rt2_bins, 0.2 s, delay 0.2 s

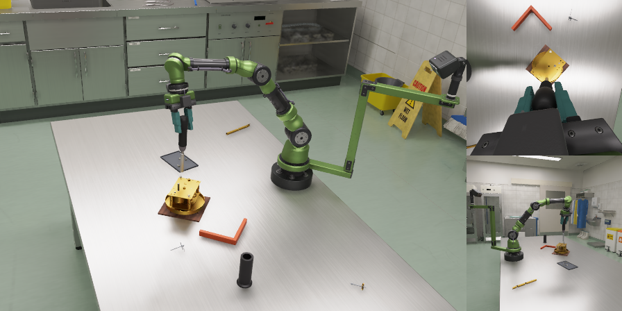R 343 -328 311, 14 23 -96, 86 -52 0, 36. Camera 1715 333 1079, -82 -28 -50, -36 93 7

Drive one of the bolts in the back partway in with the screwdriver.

0 126 127 118 128 128 129 255
